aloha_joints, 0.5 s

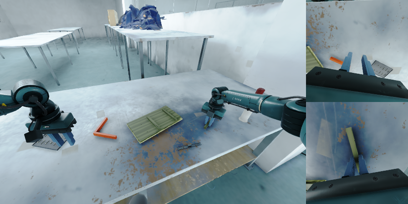R joints 84 42 -105 52 -81 72 59, 577 -391 776, 0 0 -100, -76 -65 0, 12. L joints 92 64 -90 115 -89 91 -130, 412 281 914, 0 0 -100, 0 100 0, 30. Torso joints 332. Base. Camera 117 -9 1277, 82 -8 -57, -10 -99 0
[1.612, 1.120, -1.570, 1.999, -1.549, 1.593, -2.262, 0.27, 1.461, 0.730, -1.837, 0.913, -1.420, 1.251, 1.038, 0.11, 0.332, 0.000, 0.000, 0.000]

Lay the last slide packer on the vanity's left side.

[1.608, 1.074, -1.564, 1.961, -1.522, 1.599, -2.240, 0.27, 1.489, 0.746, -1.834, 0.949, -1.422, 1.275, 1.051, 0.00, 0.332, 0.000, 0.000, 0.000]
